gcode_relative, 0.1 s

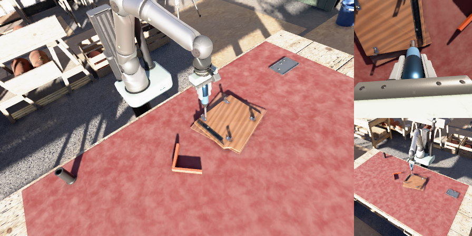R 527 139 202, 3 -1 -100, -4 -100 1, 32. Base. Camera 1001 -239 808, -57 27 -77, 58 80 -15

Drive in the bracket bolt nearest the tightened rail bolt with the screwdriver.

G91 G1 X0.4 Y-0.9 Z-1.7 A0.1 B0.5 C0.4 S1.3
